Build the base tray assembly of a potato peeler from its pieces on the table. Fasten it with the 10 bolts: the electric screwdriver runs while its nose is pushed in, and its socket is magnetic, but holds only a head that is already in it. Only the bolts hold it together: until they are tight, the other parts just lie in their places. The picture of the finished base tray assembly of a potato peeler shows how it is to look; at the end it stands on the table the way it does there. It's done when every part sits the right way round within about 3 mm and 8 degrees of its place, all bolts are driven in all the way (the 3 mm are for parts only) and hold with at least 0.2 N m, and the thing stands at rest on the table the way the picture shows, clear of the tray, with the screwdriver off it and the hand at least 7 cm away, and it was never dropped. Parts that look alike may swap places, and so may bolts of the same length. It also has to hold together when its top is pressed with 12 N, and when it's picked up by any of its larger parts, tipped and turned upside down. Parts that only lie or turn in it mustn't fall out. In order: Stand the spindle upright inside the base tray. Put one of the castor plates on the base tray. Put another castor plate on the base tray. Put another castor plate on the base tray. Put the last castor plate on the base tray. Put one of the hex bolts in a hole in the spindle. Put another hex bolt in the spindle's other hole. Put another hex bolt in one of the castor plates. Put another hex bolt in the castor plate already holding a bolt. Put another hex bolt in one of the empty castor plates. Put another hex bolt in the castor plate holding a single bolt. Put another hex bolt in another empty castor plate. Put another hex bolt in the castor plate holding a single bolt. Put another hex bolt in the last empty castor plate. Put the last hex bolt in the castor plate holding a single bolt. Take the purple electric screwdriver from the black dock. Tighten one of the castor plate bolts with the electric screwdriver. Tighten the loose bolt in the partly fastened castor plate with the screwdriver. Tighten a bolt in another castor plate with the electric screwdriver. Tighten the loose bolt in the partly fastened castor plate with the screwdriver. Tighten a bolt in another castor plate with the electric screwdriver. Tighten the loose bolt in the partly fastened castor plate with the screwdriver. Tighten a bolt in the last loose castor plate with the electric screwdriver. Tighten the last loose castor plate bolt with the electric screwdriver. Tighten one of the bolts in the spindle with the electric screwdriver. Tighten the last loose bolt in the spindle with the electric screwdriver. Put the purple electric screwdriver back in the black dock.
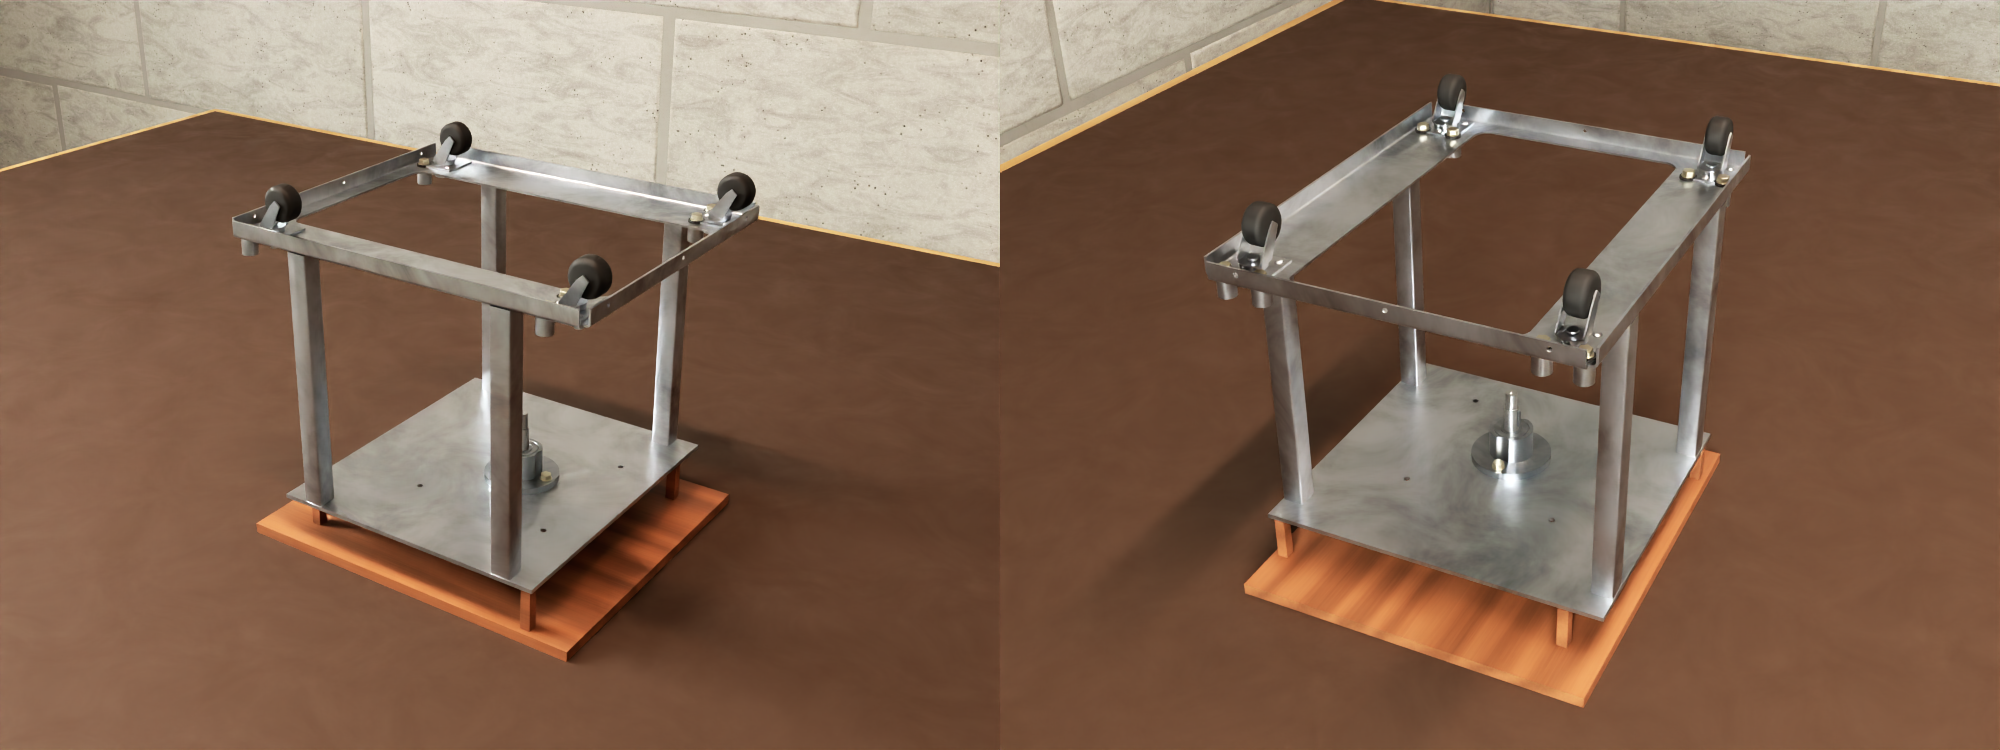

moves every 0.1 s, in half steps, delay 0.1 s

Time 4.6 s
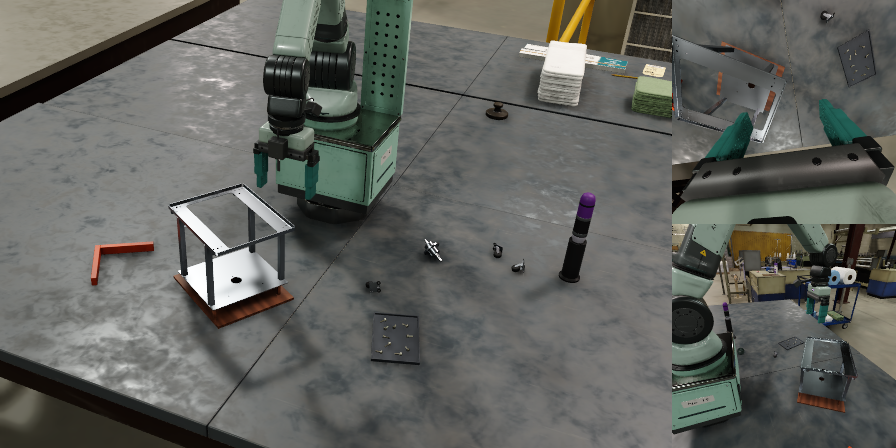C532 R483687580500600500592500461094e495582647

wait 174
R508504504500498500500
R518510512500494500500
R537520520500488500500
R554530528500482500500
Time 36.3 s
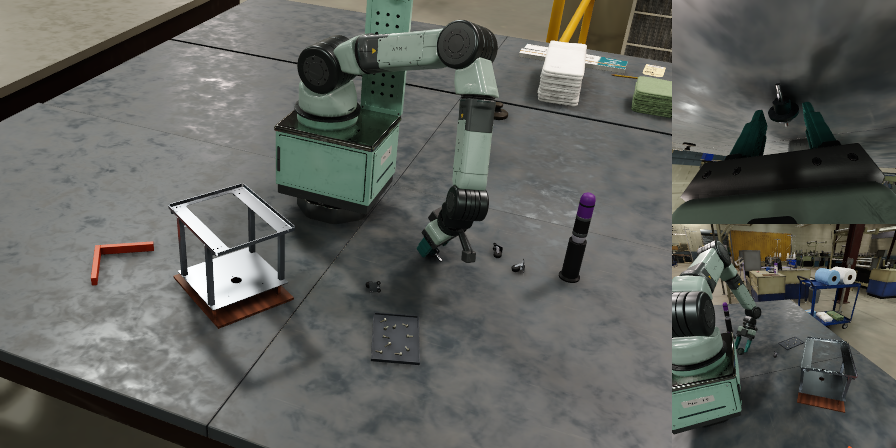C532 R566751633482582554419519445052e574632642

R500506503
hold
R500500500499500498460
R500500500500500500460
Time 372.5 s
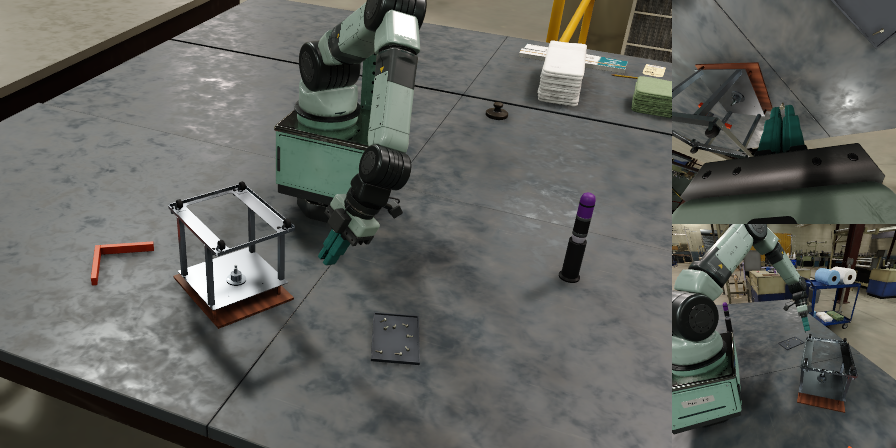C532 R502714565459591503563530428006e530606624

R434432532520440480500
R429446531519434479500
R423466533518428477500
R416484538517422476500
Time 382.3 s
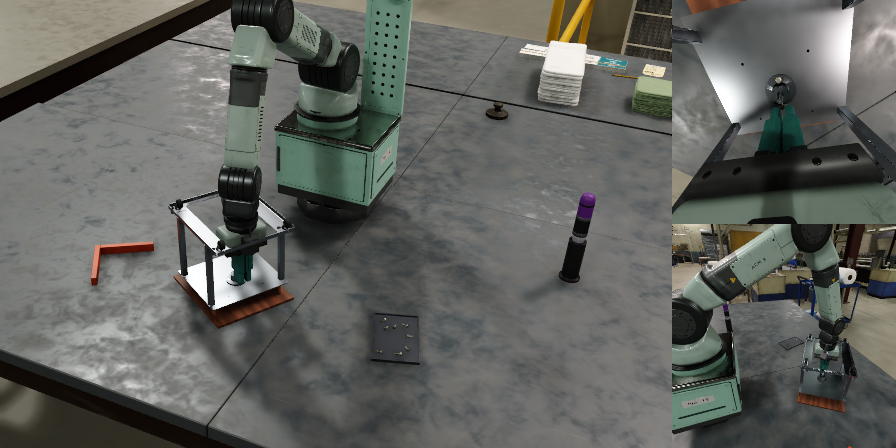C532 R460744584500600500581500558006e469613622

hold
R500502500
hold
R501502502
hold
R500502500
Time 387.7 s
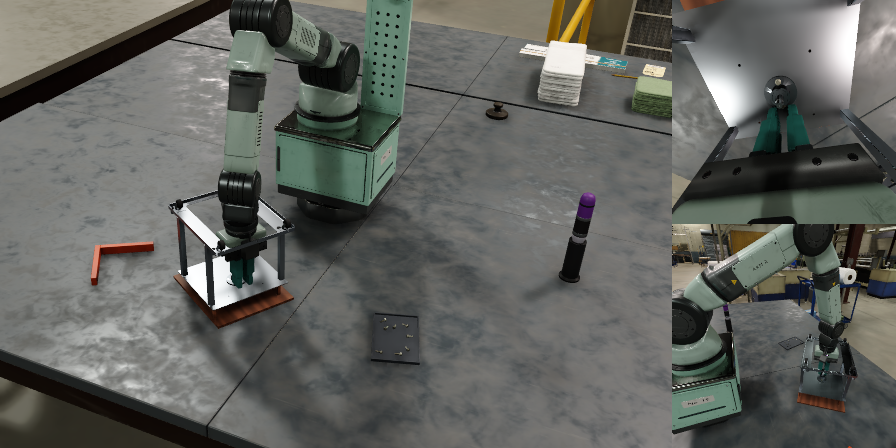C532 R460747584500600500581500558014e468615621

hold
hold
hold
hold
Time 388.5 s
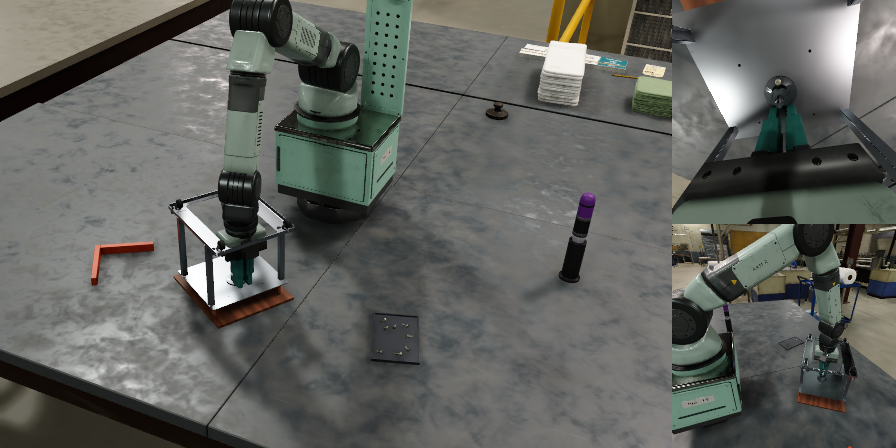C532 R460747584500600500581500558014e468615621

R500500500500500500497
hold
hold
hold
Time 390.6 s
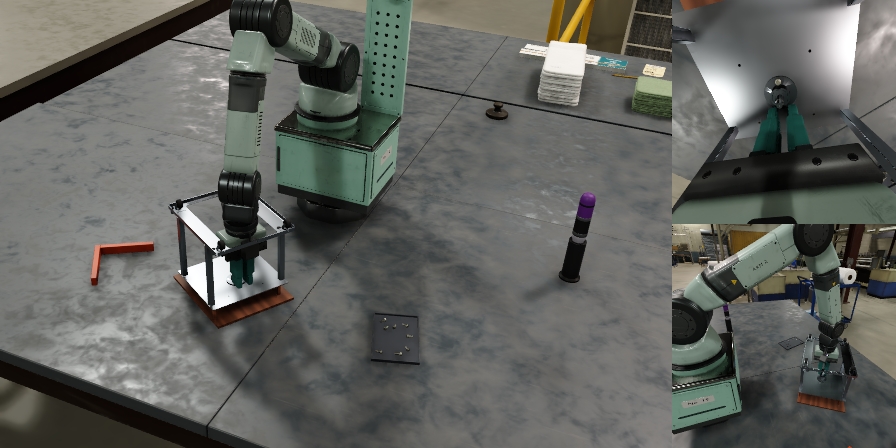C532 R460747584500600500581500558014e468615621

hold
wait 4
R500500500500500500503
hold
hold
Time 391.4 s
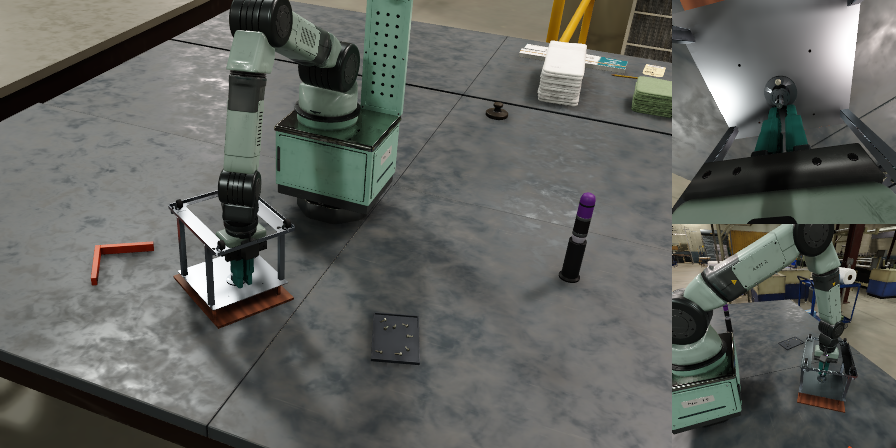C532 R460747584500600500581500558011e468615621

R500500500500500500497
hold
hold
hold
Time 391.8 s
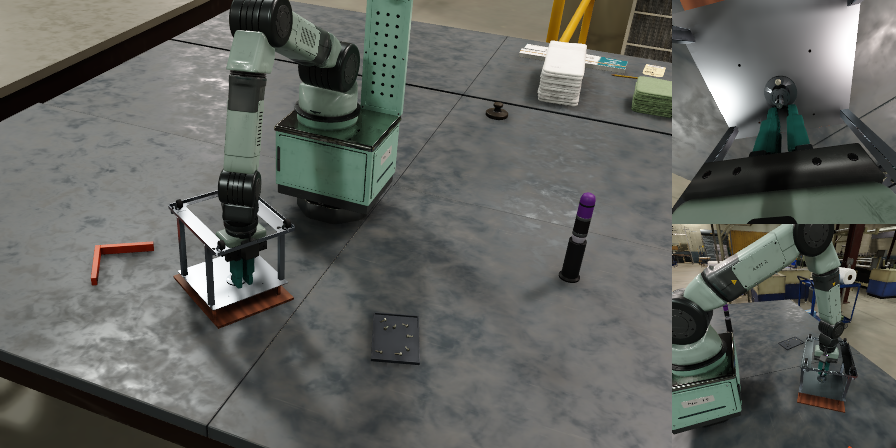C532 R460747584500600500581500558011e468615621

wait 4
R500498500
R500494500
R501486502
R500468500
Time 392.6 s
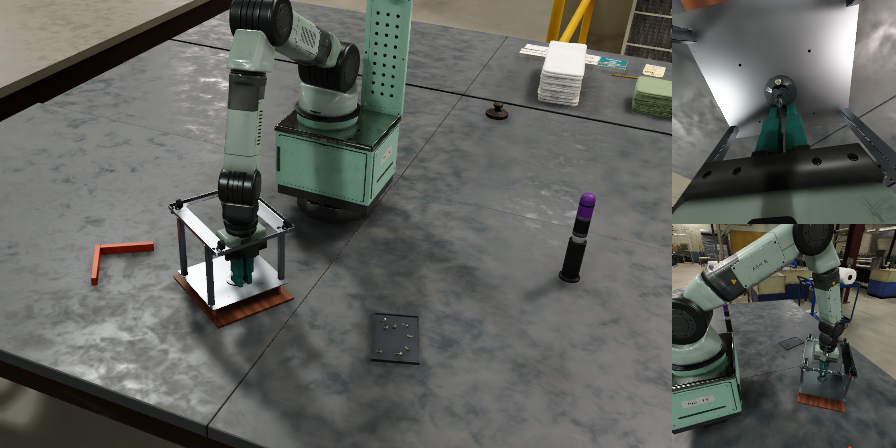C532 R460746584500600500581500558011e468615621

R499448498
R499424498
R500408500
R500398500
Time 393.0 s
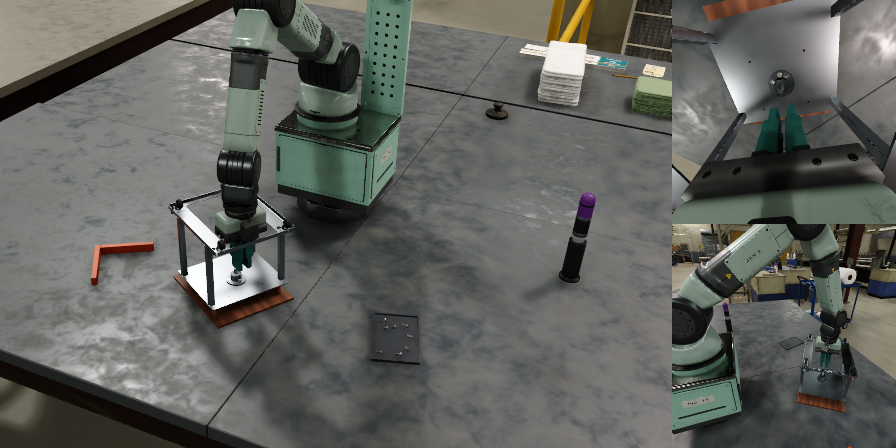C532 R460736584500600500581500558011e470607626

R501396502502502499500
R509396499502506499500
R521404495500512500500
R540422491500526500500
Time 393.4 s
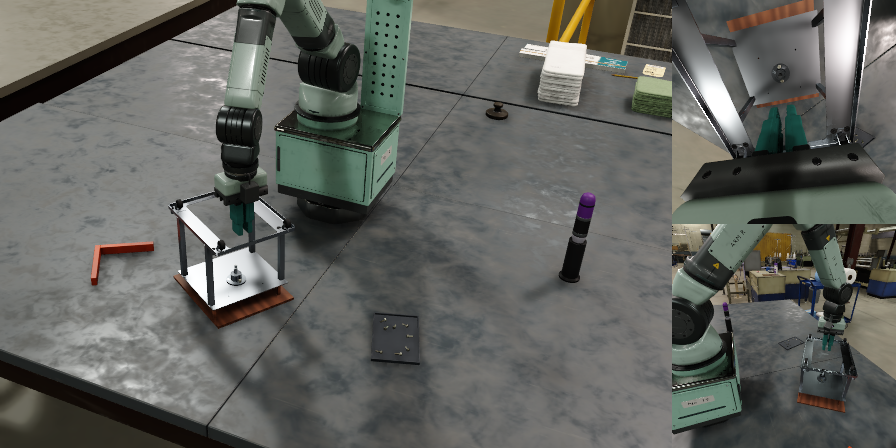C532 R461711584500600500583500556011e474594637

R560440487502542499500
R582462481502558499500
R595482479500568500500
R600504478500570500500
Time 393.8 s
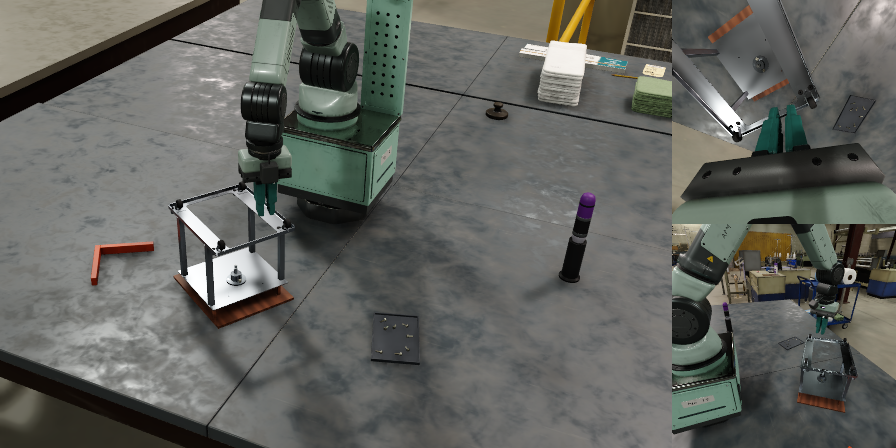C532 R473700581500600500595500531011e484587642

R599518476500568500500
R590538478498562501500
R581556479496558505500
R572570483493552507500
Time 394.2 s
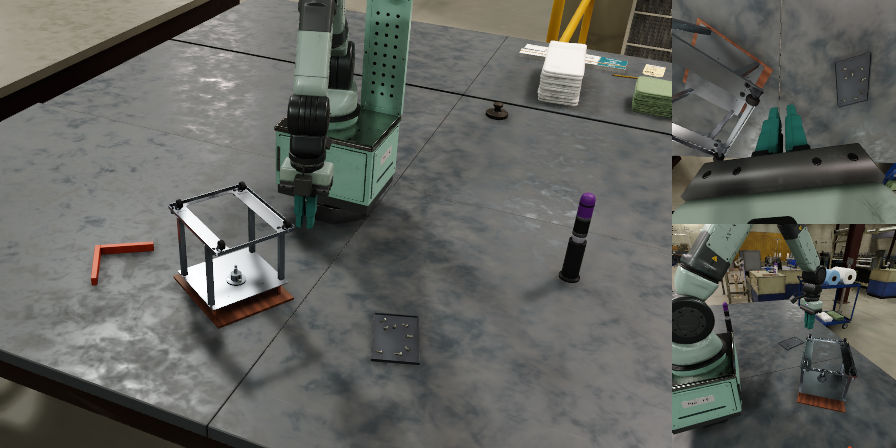C532 R495705576499600499597501478011e497589636

R567578484489548513500
R563580485487546517500
R564582483482544520500
R563578485479544522500
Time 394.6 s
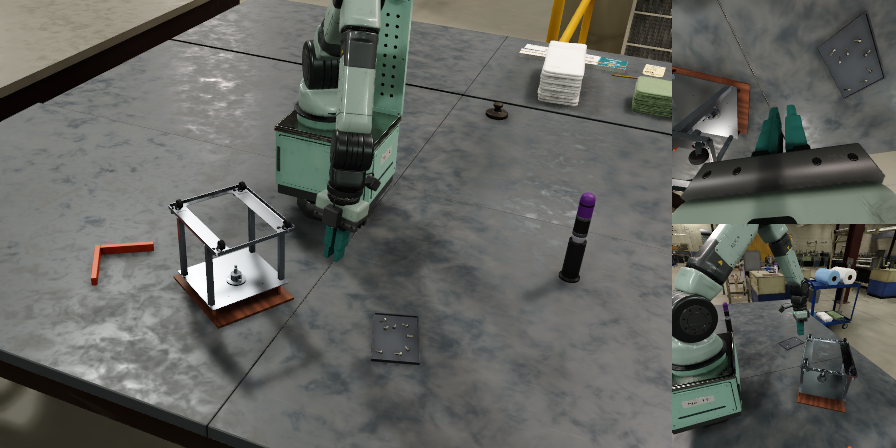C532 R509722572487599494583507445011e515598627

R564578486479544522500
R566578485476542522500
R564580486474542521500
R558572485474538519500
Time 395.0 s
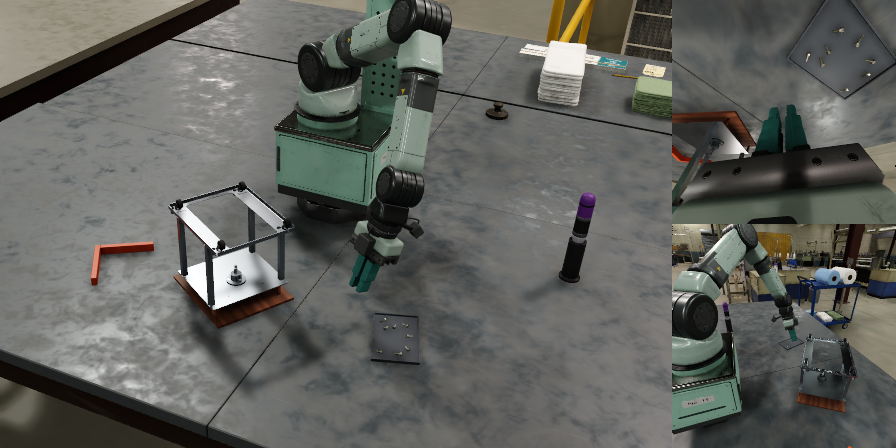C532 R522738569468594486560508421011e545615626

R551564488476532515500
R539546492483522510500
R526530496490514507500
R510514497495508503500
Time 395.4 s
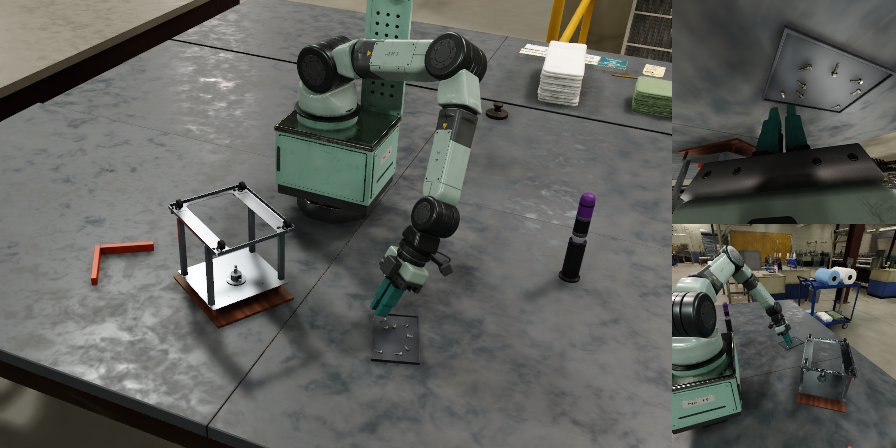C532 R532750567456587480542501409011e567637632

hold
hold
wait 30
R500502500500498500500
R501506502500496500500
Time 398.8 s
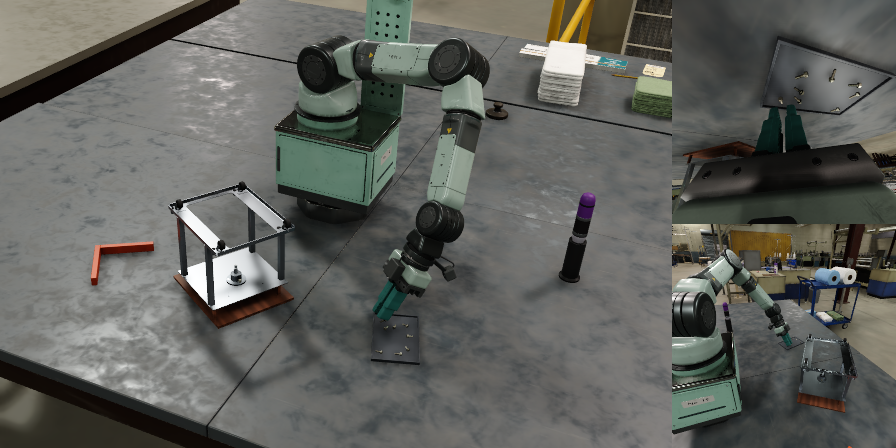C532 R533751567454587480540500408011e569640633

R502510503500494500500
R502510503
R501508502
R500506500
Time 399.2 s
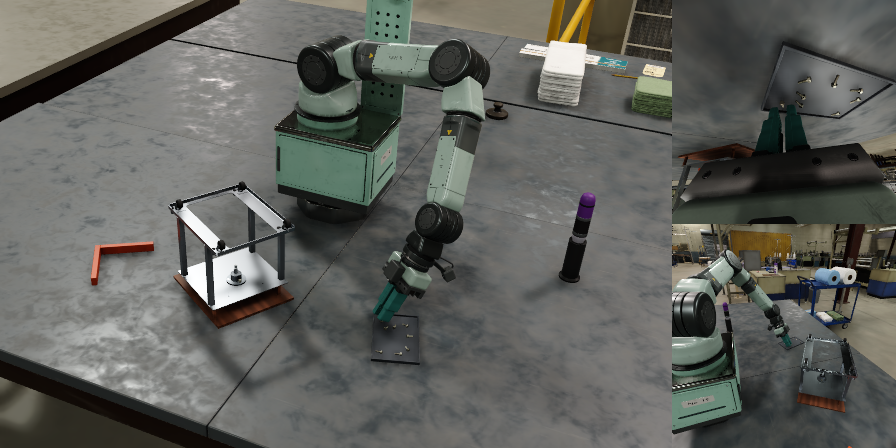C532 R533753567455587479543500410011e569641633

R500506500
hold
R500502500
hold
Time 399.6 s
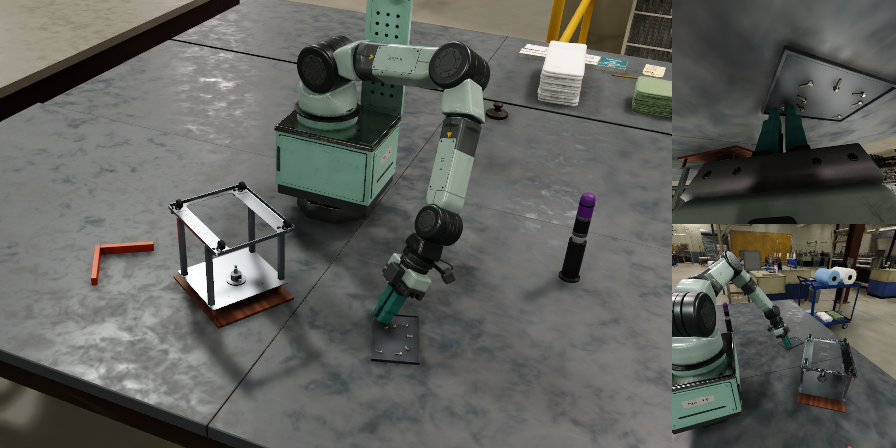C532 R533754567455587479543500410011e569642633

R500502500500500500497
hold
hold
R500500500500500500497
hold
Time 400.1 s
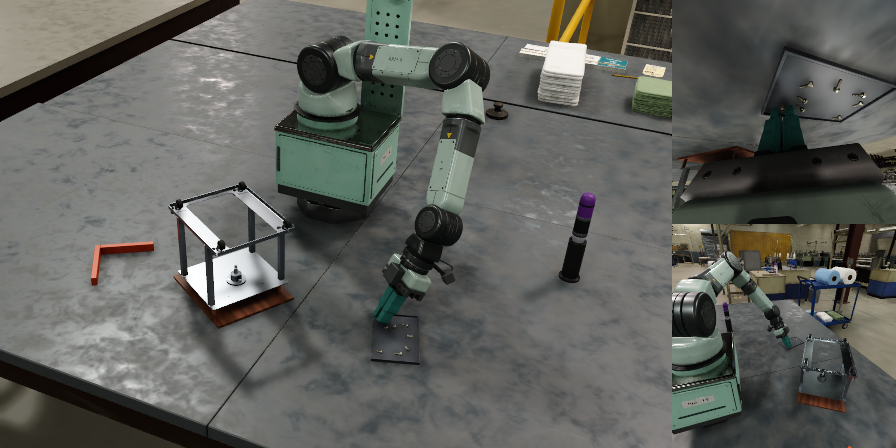C532 R533754567455587479543500410006e569642632

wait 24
R500498500
R499494498
R499490496502496499500
R498488484509486496500
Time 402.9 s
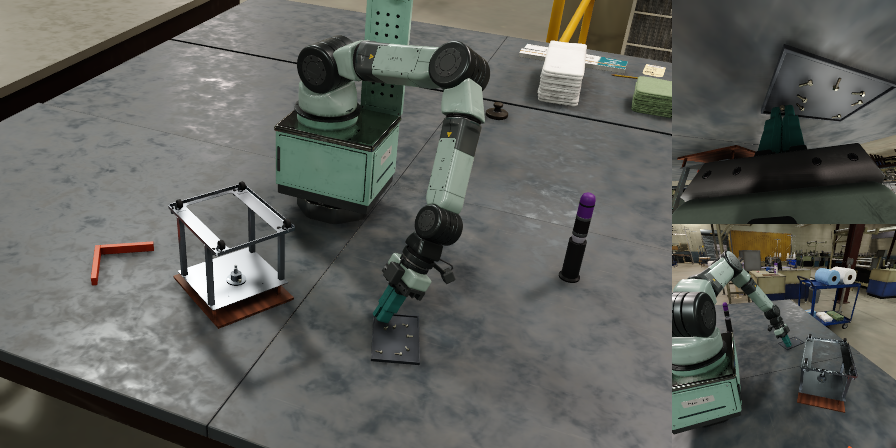C532 R533754567455587479543500410006e569641633

R498486470519476492500
R497490451530462486500
R497494438536448482500
R495498427540438476500
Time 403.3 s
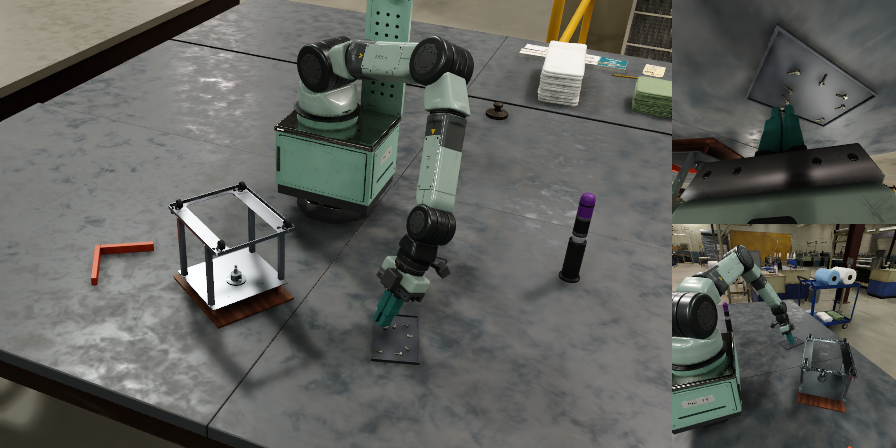C532 R533752559466593485562510422006e558636624

R495502425539434475500
R495504425535434470500
R497508431532436470500
R496510439526442471500
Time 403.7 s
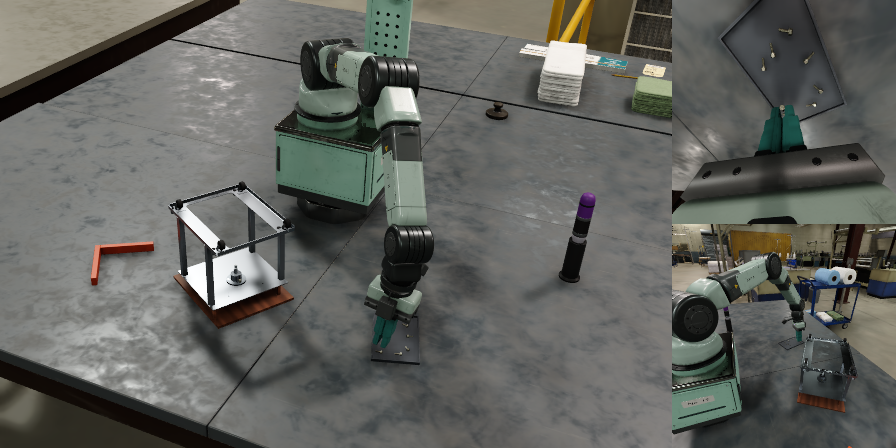C532 R532752544488599500592511463006e531640607

R499512454518454477500
R499510471511472485500
R499508488506486491500
R502504496
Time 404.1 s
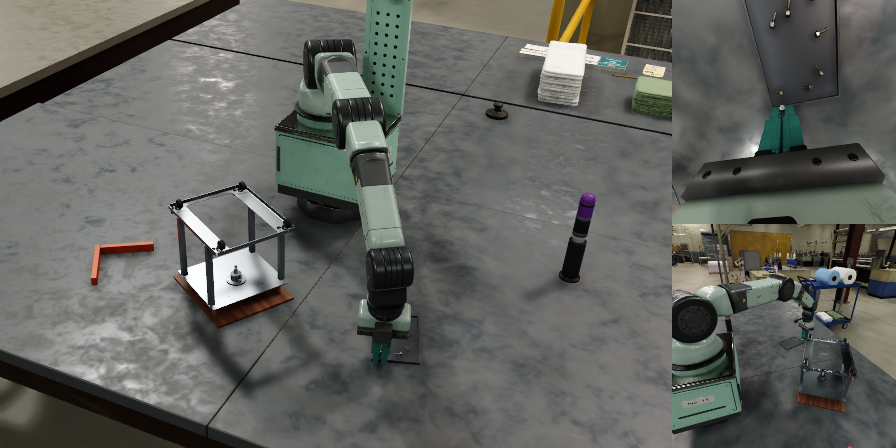C532 R532754535501599511600500491006e517659601

hold
R500500500
hold
hold
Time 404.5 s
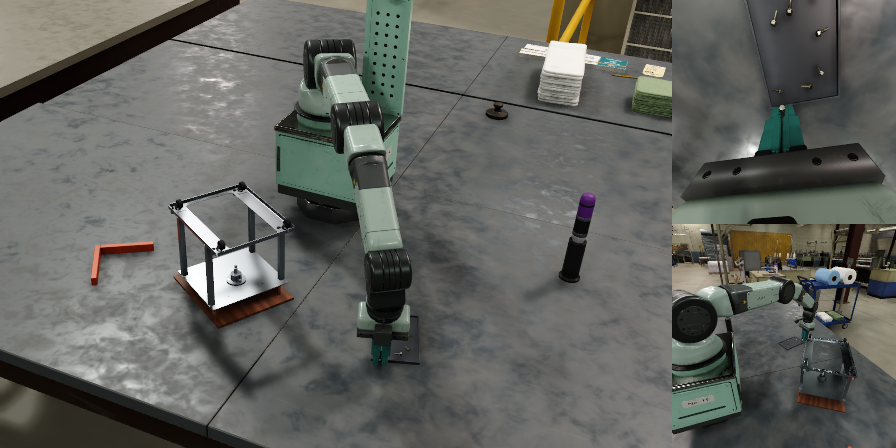C532 R532754535502599512600499492006e517661601

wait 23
R499504498500500503500
R498506497501500504500
R499506498
hold
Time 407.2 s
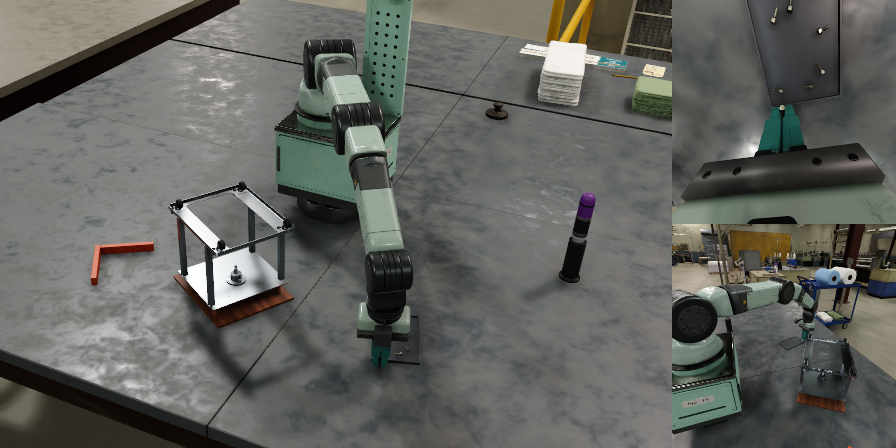C532 R531755535500599512600501492006e517662601

R502502499
hold
R500502500
hold
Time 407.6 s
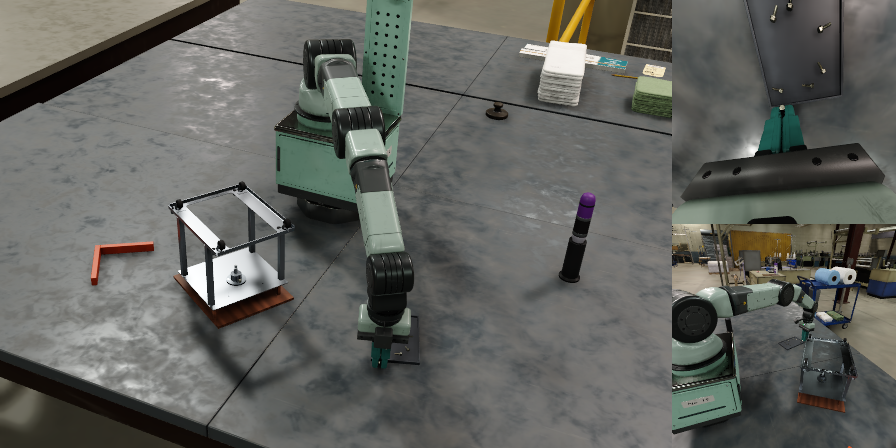C532 R531755535500599512600501492006e517664601

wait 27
R500502500500500500504
hold
R500500500
hold
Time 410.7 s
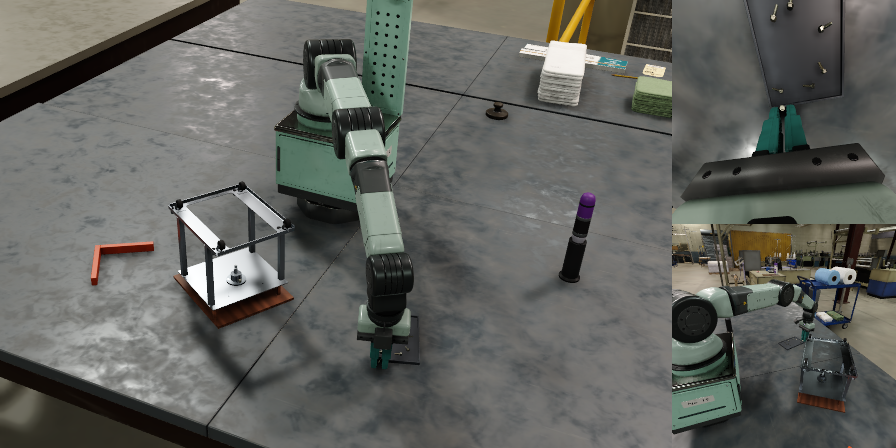C532 R531756535500599512600501492010e517664601

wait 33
R500498500498500501500
R499498498491500501500
R500496497481500501500
R500492500472500503500
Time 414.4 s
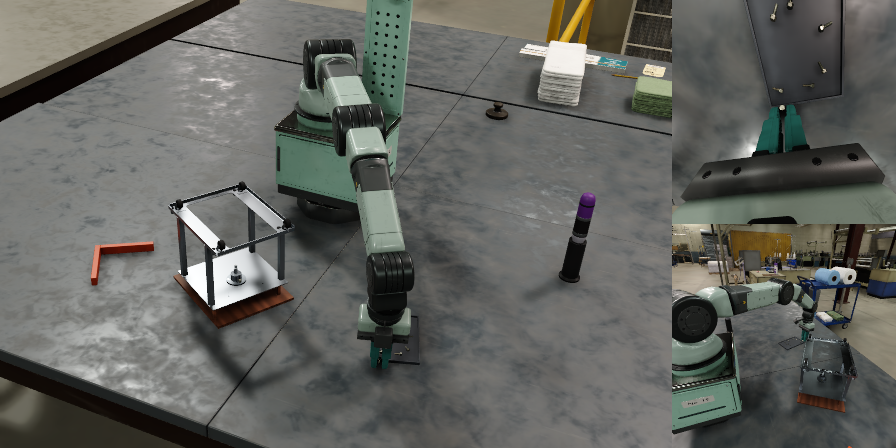C532 R531755535499600509600501492010e518661601

R500490500458500503500
R500490500446500504500
R501492502442500505500
R501492502442500505500
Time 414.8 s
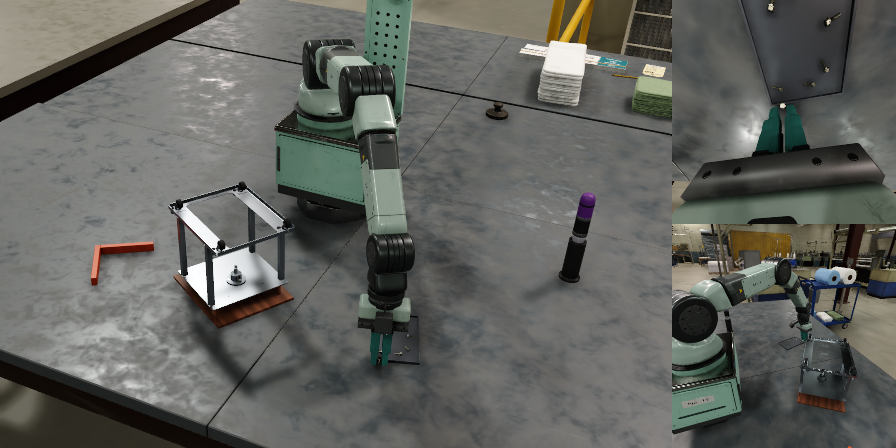C532 R531754534497598481600501492010e522641605

R500492503445500502500
R498492501455500503500
R500494500468500503500
R502496499480498502500
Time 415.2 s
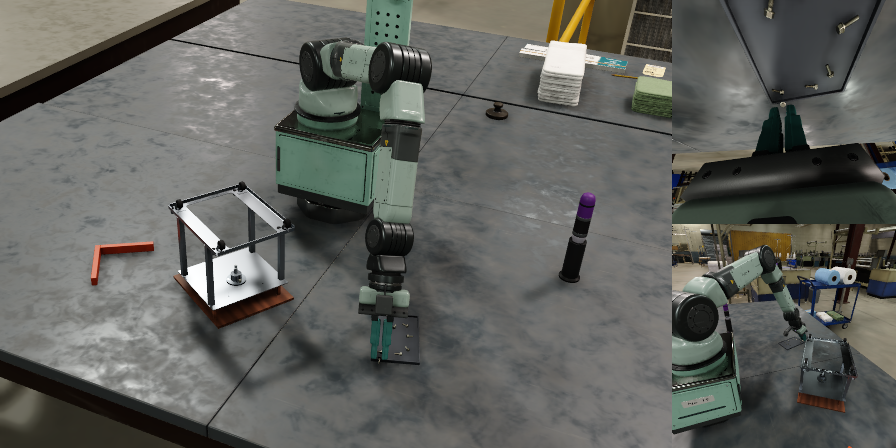C532 R531752535495584446600501491010e538635612

R500498500488500501500
R500500500496500501500
hold
hold
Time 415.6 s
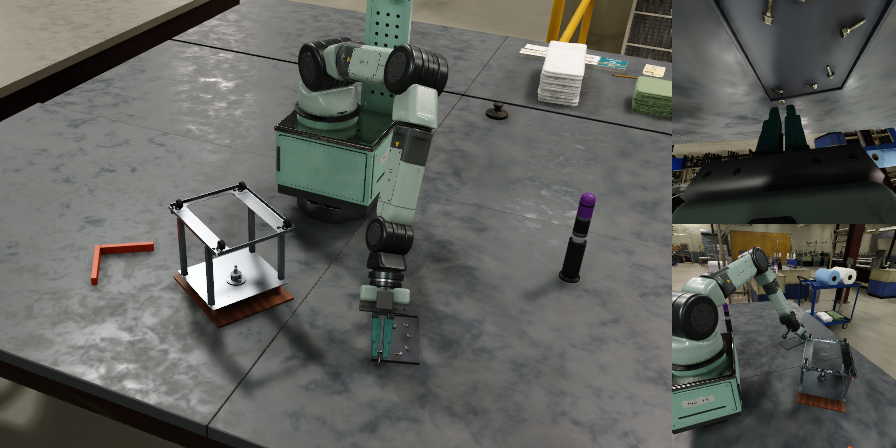C532 R531752535494578437600501492010e545637614

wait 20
R500502500
R500504500499498498500
hold
R500502500
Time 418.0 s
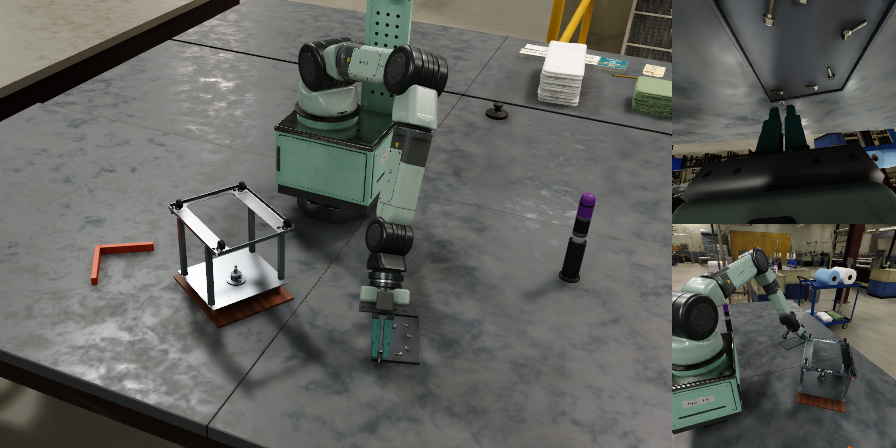C532 R531752535494578438600501492010e544637614

R502502499
R500504500
hold
R500502500
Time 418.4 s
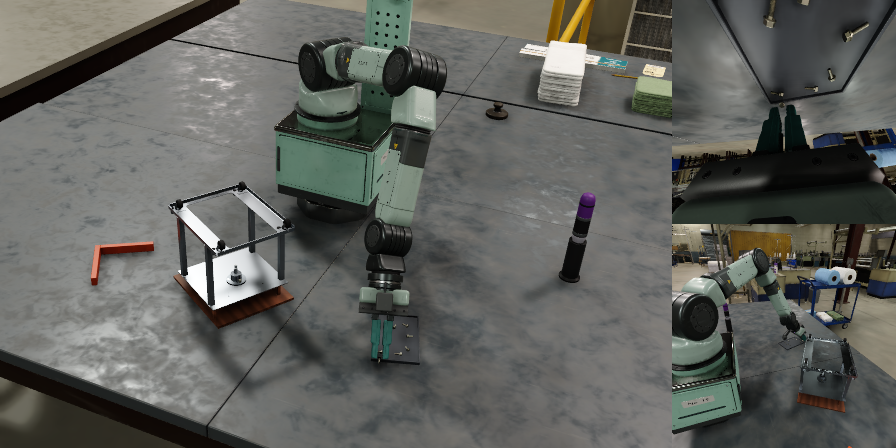C532 R531753535495578437600500493010e544638614

R500502500
R500502500500500500497
hold
hold
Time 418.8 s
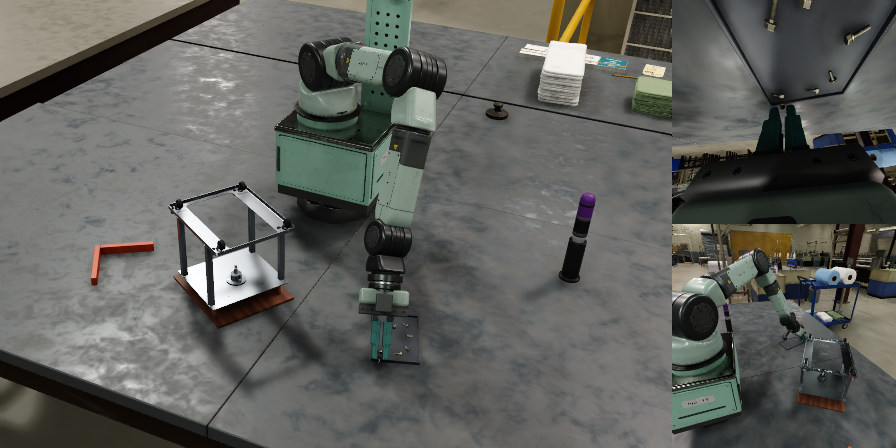C532 R531753535495578437600500493010e544638614

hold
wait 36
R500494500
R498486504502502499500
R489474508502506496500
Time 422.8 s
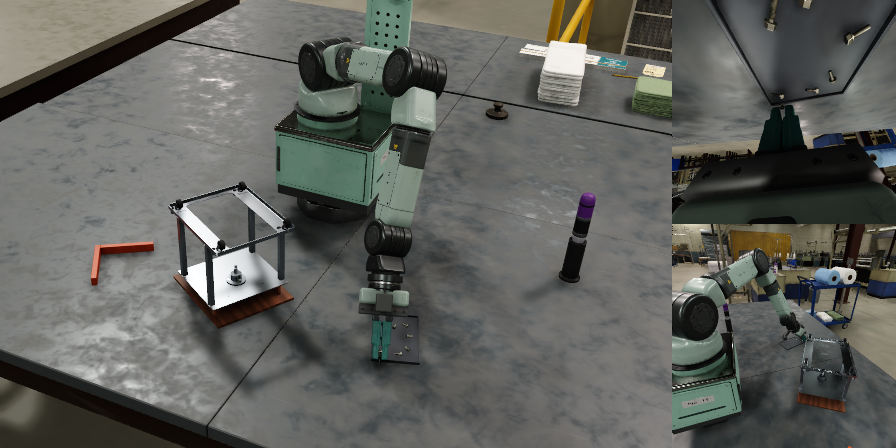C532 R531753535495578437600500493006e544638614

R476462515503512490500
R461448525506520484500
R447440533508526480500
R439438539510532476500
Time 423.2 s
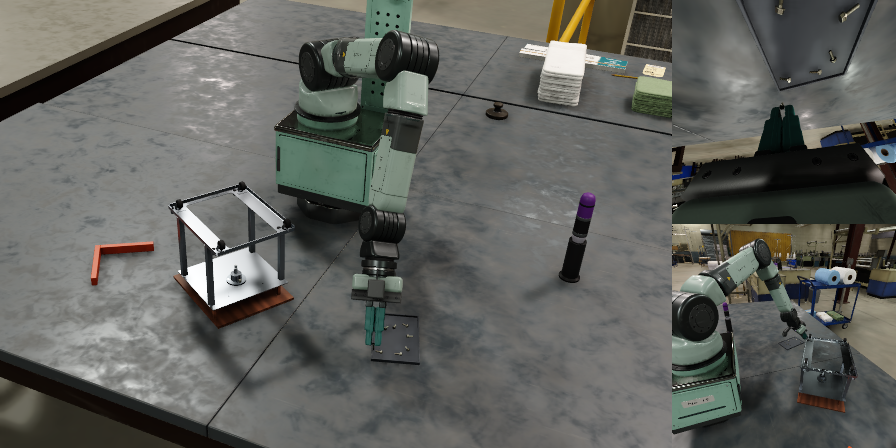C532 R526745538495579439598494484006e538628614

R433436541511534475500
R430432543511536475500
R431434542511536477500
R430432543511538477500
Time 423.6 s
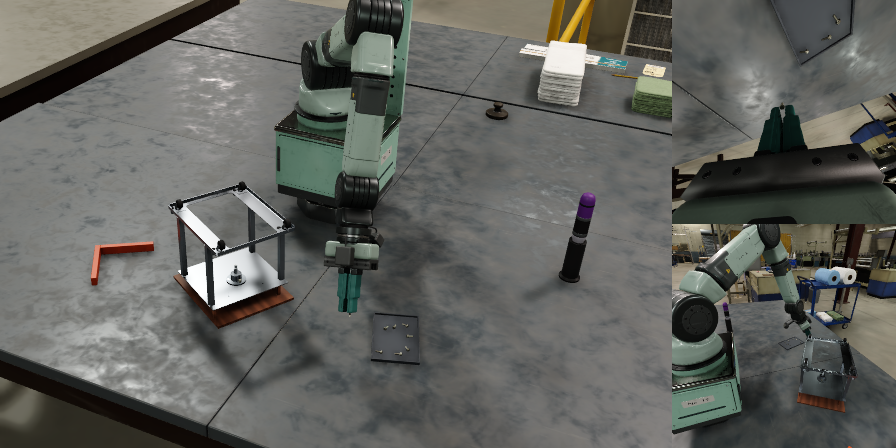C532 R515733546496584445591481463007e520611618

R430434543511538477500
R427436542511540477500
R430440540512538479500
R429440541512540479500
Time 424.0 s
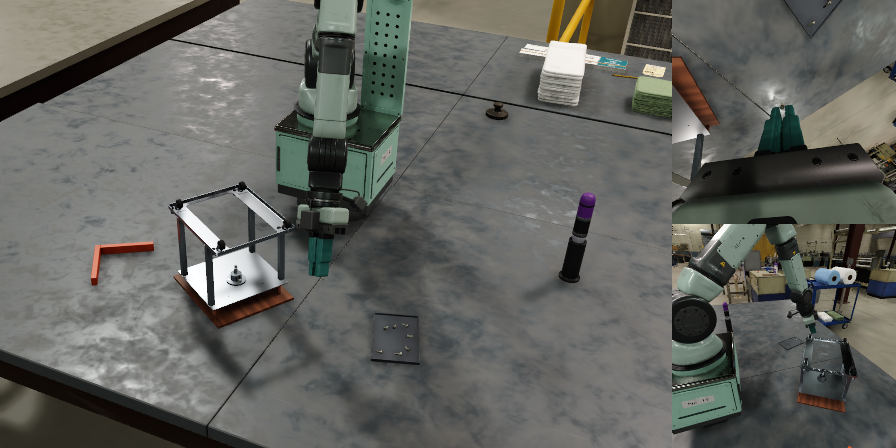C532 R498717556496589454570469436006e504597627

R427442542512540479500
R427442542512542482500
R427446545512544482500
R424452549513546481500
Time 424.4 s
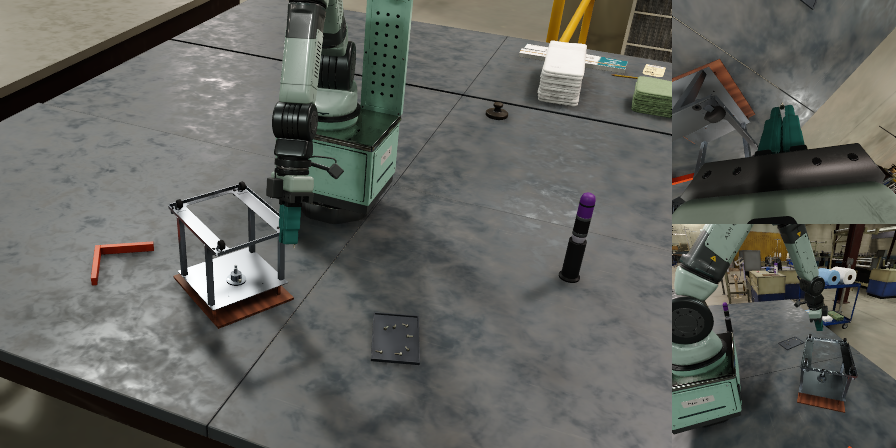C532 R483705565497593462543467416006e493588639

R421462551514548482500
R417470552514550485500
R412476553514552485500
R411478554514552485500
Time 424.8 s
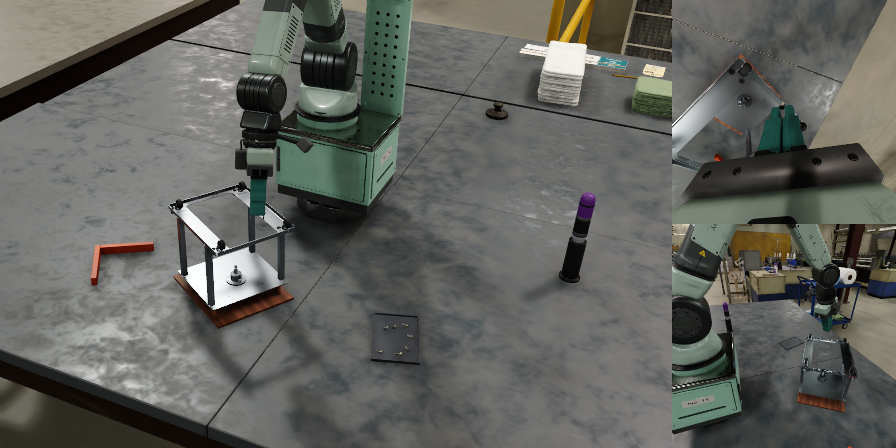C532 R467696576498596472507472404006e489583647

R412480553515554487500
R412480553515554490500
R411482554515554490500
R412482553516554491500
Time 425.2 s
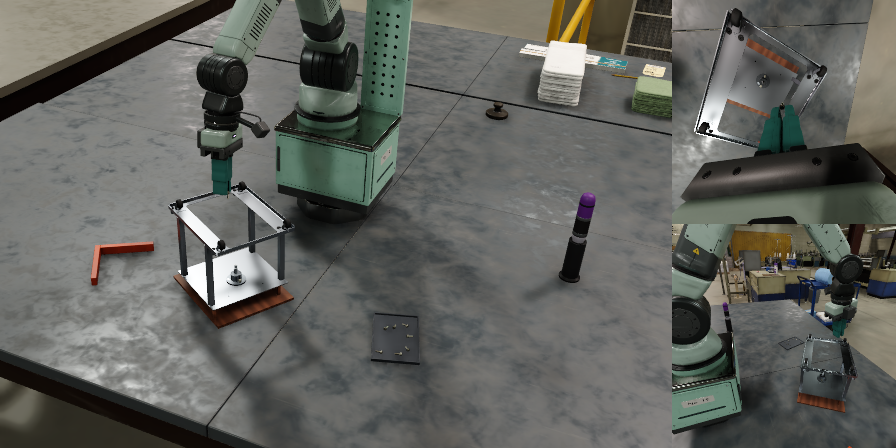C532 R448692587498598483467483407006e486583649

R412482553515554494500
R418486551514552495500
R423494548514550495500
R439516539512540496500
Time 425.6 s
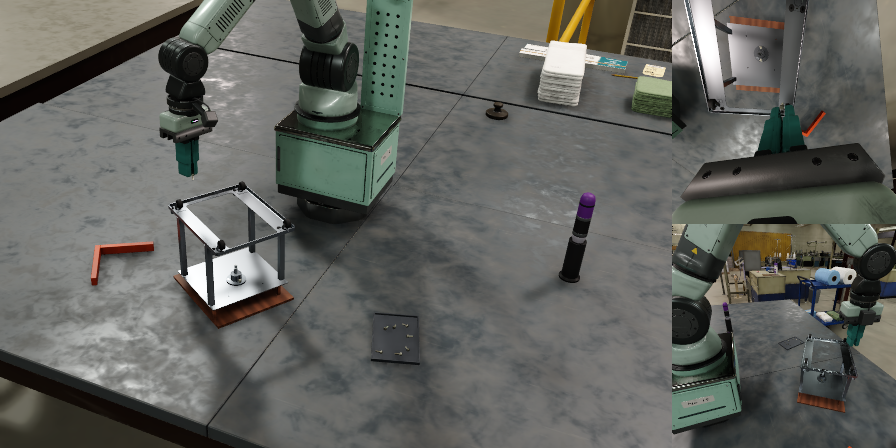C532 R430688598499600493434495425006e481584648

R457540526507526500500
R476560515504514499500
R490570507503506500500
R498564501
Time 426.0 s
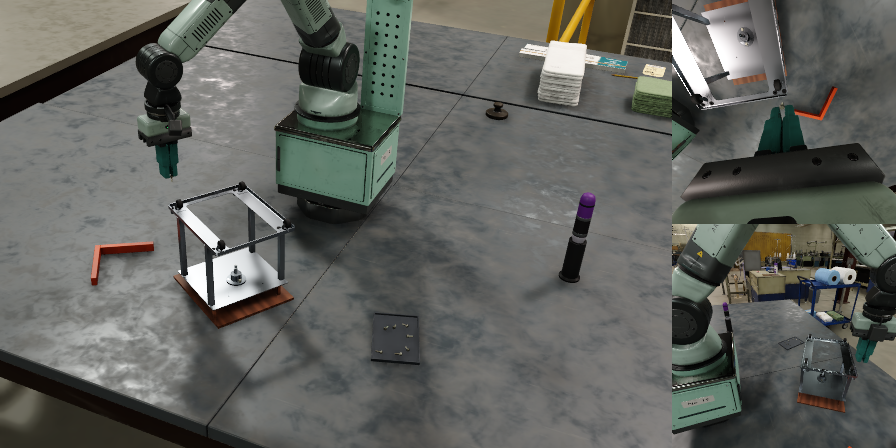C532 R421695604501600500419500442006e475590643

R500552500
R500532500
R500520500
hold
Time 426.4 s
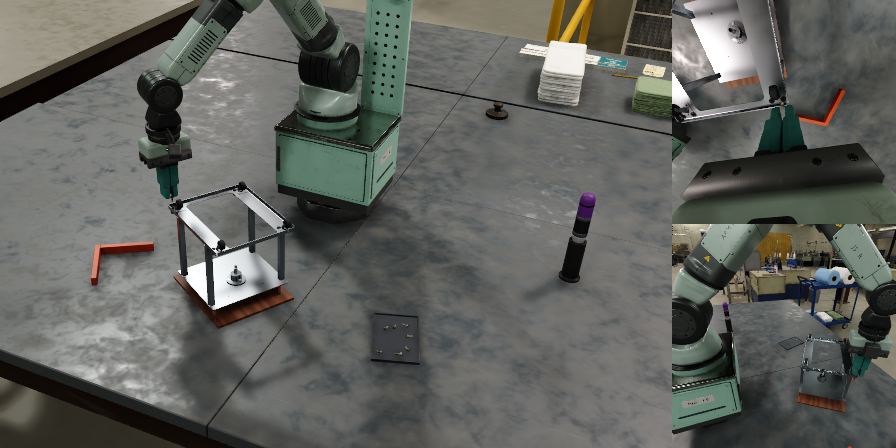C532 R420706605500600500418501442006e472594638

hold
hold
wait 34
R500502500
R499506498502500499500
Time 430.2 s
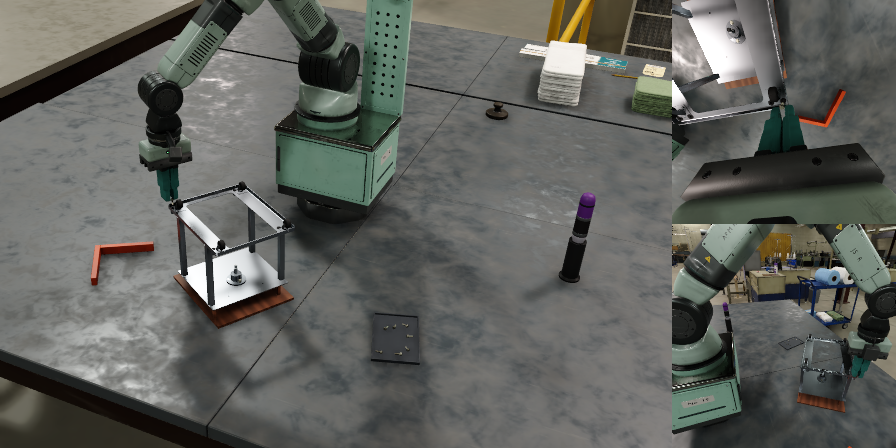C532 R420707605500600500419500442006e472595638

R499508498
R500506500
R500504500
R500504500
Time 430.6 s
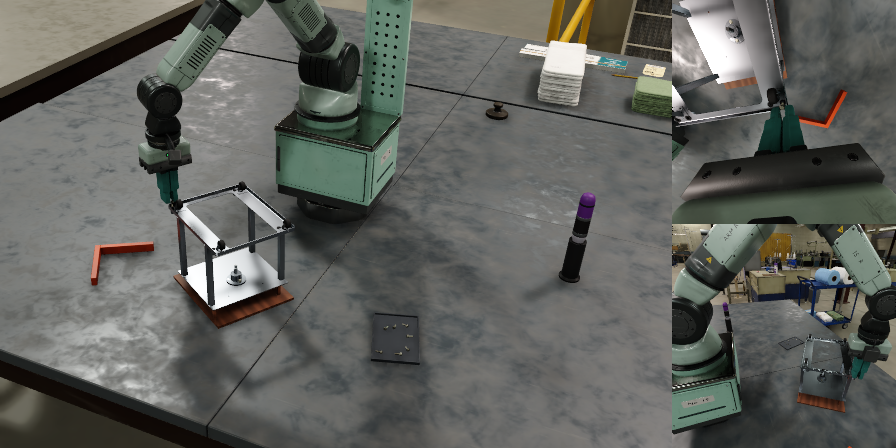C532 R420708604501600501419501442006e471596637

hold
R500502500
hold
R500502500
R500502500
R500502500
